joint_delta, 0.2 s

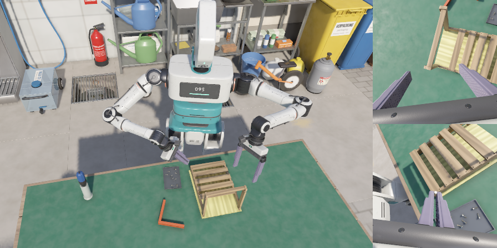R joints 38 48 -61 122 -103 66 -3, 322 -45 113, -8 59 -80, 87 -35 -35, 6. L joints 92 59 -83 113 -95 83 2, 489 235 280, 29 -12 -95, -77 -62 -16, 116. Torso joints 409. Base. Camera 1306 -53 1395, -71 0 -71, -5 100 4

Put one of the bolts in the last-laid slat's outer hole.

R508489473525454495377494 B500500500
